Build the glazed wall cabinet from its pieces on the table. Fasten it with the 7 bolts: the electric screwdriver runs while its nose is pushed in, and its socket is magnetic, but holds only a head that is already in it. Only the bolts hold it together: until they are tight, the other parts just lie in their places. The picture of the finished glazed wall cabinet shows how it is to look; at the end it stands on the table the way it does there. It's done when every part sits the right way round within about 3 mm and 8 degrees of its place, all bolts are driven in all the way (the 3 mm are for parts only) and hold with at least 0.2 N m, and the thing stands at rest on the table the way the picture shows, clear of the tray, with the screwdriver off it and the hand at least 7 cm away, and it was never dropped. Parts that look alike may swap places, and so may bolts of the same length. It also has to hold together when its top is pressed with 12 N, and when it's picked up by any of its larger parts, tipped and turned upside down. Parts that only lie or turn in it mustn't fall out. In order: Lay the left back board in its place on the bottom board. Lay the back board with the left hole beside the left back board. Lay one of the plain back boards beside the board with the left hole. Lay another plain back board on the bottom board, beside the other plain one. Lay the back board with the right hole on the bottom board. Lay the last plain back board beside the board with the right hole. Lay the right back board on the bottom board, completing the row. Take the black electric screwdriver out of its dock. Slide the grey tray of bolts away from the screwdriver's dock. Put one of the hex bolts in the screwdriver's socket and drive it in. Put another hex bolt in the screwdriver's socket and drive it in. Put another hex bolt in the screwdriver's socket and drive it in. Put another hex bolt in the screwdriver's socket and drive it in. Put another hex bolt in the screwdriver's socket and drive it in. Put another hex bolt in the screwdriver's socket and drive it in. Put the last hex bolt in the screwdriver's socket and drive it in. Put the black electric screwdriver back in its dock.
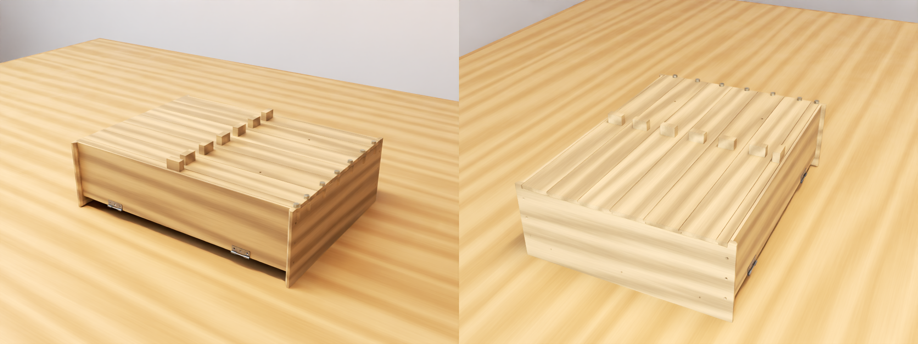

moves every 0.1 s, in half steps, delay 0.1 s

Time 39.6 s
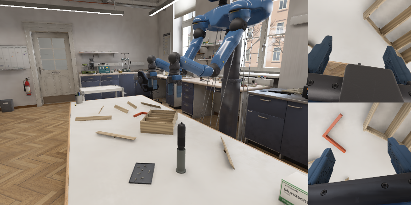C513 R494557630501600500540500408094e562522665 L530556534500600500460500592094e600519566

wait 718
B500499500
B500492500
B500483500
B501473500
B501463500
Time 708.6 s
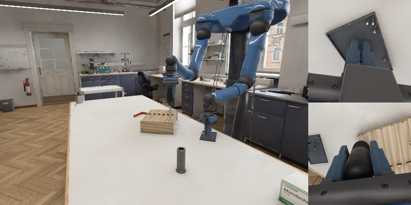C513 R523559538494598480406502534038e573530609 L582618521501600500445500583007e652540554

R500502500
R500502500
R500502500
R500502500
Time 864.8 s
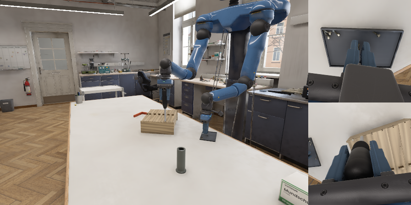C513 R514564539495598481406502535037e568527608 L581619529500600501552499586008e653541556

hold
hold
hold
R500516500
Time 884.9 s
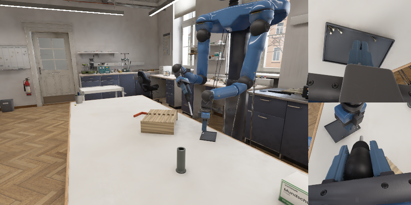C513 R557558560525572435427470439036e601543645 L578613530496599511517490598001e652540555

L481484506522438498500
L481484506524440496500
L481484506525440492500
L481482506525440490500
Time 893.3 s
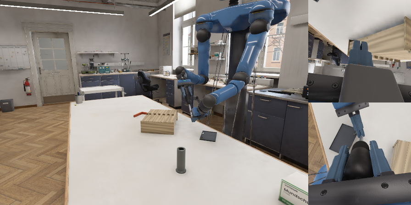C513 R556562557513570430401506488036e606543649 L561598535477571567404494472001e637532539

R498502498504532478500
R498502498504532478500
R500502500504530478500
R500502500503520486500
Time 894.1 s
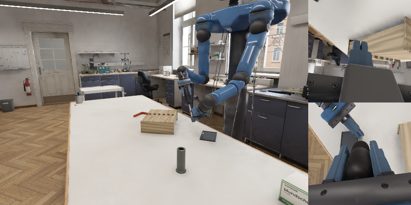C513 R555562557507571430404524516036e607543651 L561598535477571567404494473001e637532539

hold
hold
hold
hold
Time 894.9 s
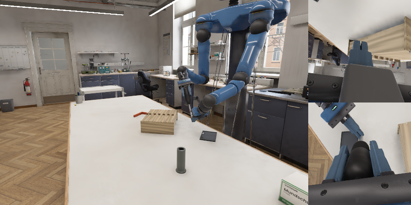C513 R555562557507571430404524516036e607543651 L561598535477571567404494473001e637532539

hold
hold
hold
hold
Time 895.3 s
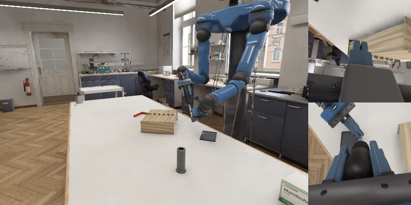C513 R555562557507571430404524516036e607543651 L561598535477571567404494472001e637532539

hold
hold
hold
hold
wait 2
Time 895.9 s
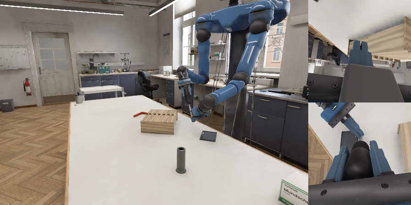C513 R555562557507571430404524516036e607543651 L561598535477571567404494472001e637532539

hold
hold
hold
hold
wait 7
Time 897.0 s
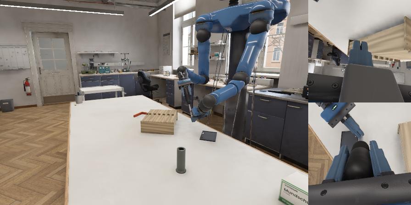C513 R555562557507571430404524516036e607543651 L561598535477571567404494472001e637532539

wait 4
R502498500
R502496502
R502494502
R500494500
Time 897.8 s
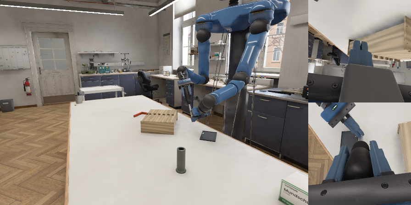C513 R555562557507571430404524516036e607543651 L561598535477570567404494473001e637532539

R500496498
R500498498
R502500498
hold
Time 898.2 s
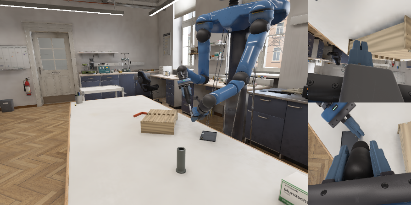C513 R555561557507572430404524515036e607543651 L561598535477570567404494473001e637532539

R502500498498494504500
R502500498495480514500
R502500498494472520500
R502500498496470520500
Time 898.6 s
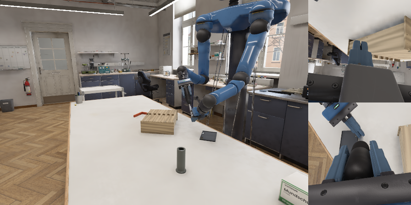C513 R556562557509571430402518506036e607543650 L561598535477570567404494472001e637532539

R502498498496468522500
R504500498494468522500
R504500500494468520500
R504498500494468520500
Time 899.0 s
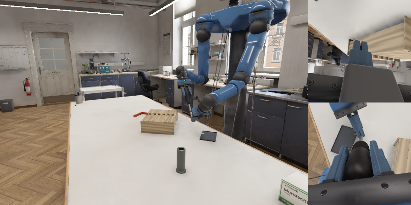C513 R556562556514570430402502482036e605543648 L561598535477570567404494473001e637532539

R504496500496468522500
R504498500496468520500
R504498502494468520500
R504498502494468520500
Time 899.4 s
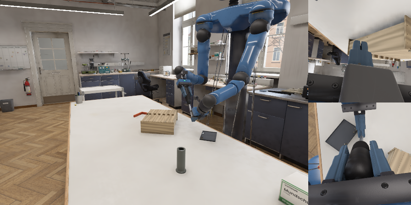C513 R556562557520571432410486459036e603543647 L561598535477570567404494473001e637532539

R504498502496468520500
R502498502496468520500
R502498502497476514500
R502498502497488506500
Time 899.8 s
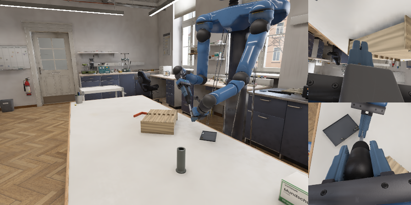C513 R557562557524572435425472440036e601543645 L561598535476570567404494473001e637532539

hold
hold
hold
hold
hold
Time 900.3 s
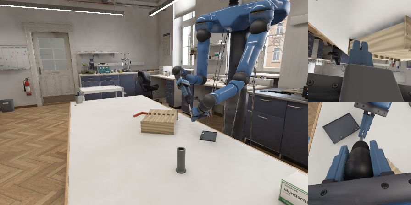C513 R557562557525572435427470439036e601543645 L561598535477570567404494473001e637532539

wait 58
L500500500500500500514
L500500500500500500507
hold
hold
hold
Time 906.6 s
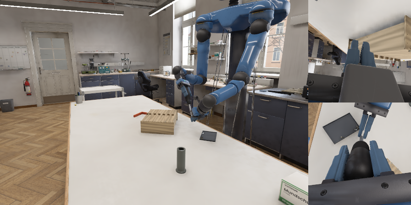C513 R557562557526572435427470438036e601543645 L560598535477570567404494473007e637532539

hold
L502494496
L505480484
L510474475496504502500
L516482477488512503500
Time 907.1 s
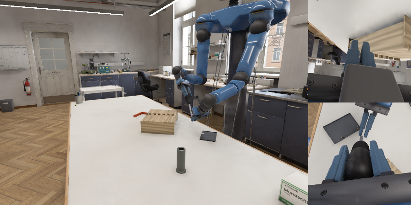C513 R557562557526572435427470438036e601543645 L561595533477570567404494473007e638532538

R500494504 L521496486477522506500
R495482512502502500500 L524514498465534509500
R481472510506510499500 L525526508457542512503
R455468492513528495500 L525528512455546512503
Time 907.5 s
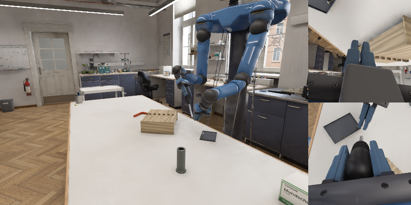C513 R556560558525573436426472439036e600543644 L566596530485582555401485495007e641535544

R434470476521542492500 L523528510453546512503
R423472465525548490500 L521528508453546514503
R419476464527550491500 L523526508455546512503
R416478470527552491500 L523526510455544512496
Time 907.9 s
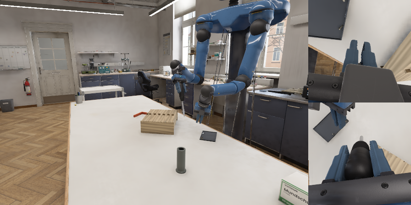C513 R541554553510582444409485462037e587541632 L571602533491596527409481536010e649539553

R414482474527554491500 L521524510453544514490
R414486476527554491500 L519524510453546514500
R416492474527554491500 L517524510457542512500
R418500472527554491500 L516528505465532509500
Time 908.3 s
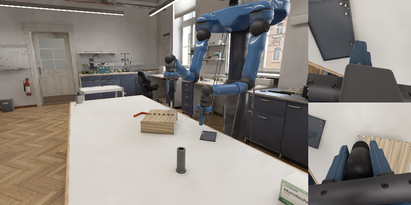C513 R522551547498592461400497499036e573533617 L575608534485599496428492569000e662542561

R428508473525550490500 L512532501477522506500
R446516479521538492500 L506536501490512503500
R465524487515524495500 L500530500
R484528496506512499500 L500514502
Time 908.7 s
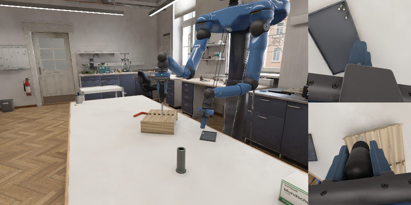C513 R508554541495598480405501532036e564524607 L577615535480597485439500580000e665543562

R496524504 L502502502
hold
hold
R502498500
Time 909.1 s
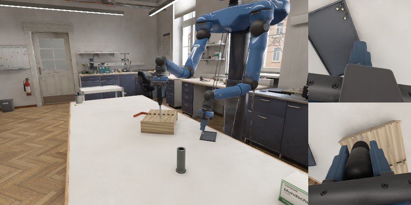C513 R506558542494598482406501535036e564524607 L577616535480597485439500579000e665543562

hold
hold
hold
hold
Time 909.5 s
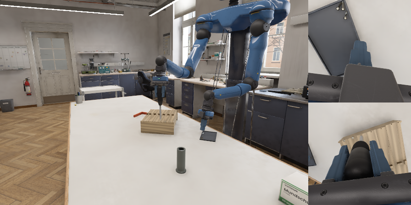C513 R506559541494598482406501535036e564525607 L577616535480597485439500579000e665543562

hold
hold
hold
hold
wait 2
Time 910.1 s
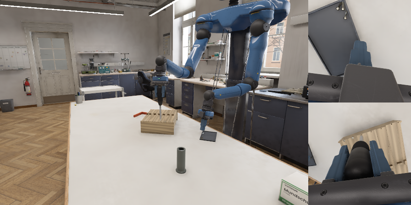C513 R507559542494598482406501535036e564525607 L577616535480597485439500579000e665543562

hold
hold
hold
hold
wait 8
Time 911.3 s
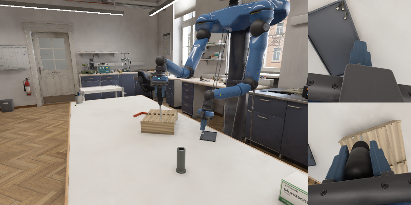C513 R507559542494598482406501535036e564525607 L577616535480597485439500579000e665543562

hold
hold
hold
hold
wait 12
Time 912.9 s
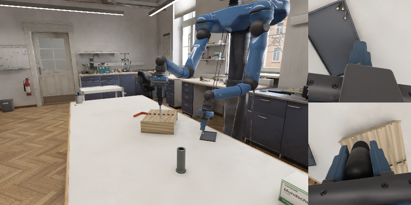C513 R507559542494598482406501535036e564525607 L577616535480597485439500579000e665543562

hold
hold
hold
hold
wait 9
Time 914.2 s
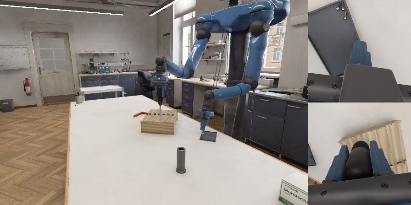C513 R507559542494598482406501535036e564525607 L577616535480597485439500579000e665543562

hold
hold
hold
hold
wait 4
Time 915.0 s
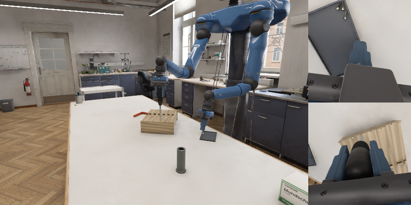C513 R507559542494598482406501535036e564525607 L577616535480597485439500579000e665543562

hold
hold
hold
hold
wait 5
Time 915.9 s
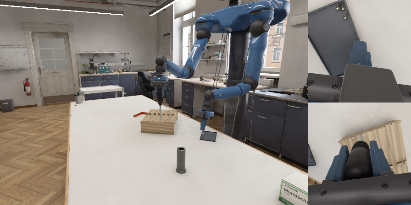C513 R507559542494598482406501535036e564525607 L577616535480597485439500579000e665543562

hold
hold
hold
hold
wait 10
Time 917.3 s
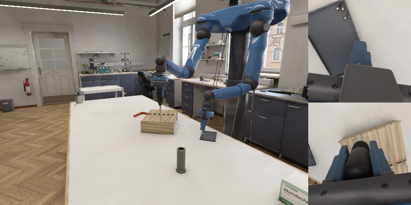C513 R507559542494598482406501535036e564525607 L577616535480597485439500579000e665543562

hold
hold
hold
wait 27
R500498500
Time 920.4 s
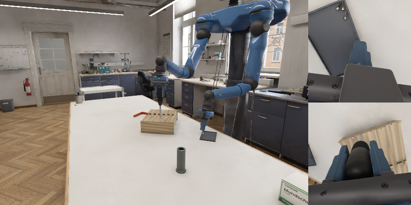C513 R507559542494598482406501535036e564525607 L577616535480597485439500579000e665543562

R498502498
R498504496
R498502496
R500500496
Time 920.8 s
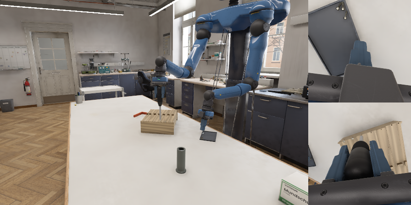C513 R506560541494598482406501535036e564524607 L577616535480597485439500579000e665543562

R502500498
R502502500
R500502500
R500502502
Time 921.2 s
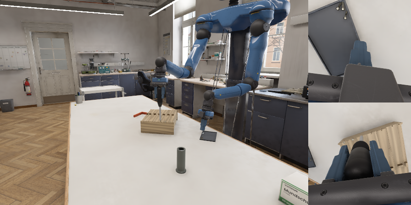C513 R506561540494598482406501535036e564524606 L577616535480597485439500579000e665543562

R500504502
hold
hold
hold
R500504502
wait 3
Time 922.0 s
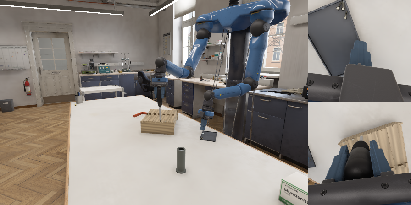C513 R506561541494598481406501535036e564524607 L577616535480597485439500579000e665543562

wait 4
R502502500
R502498500
R502496500
R500496500
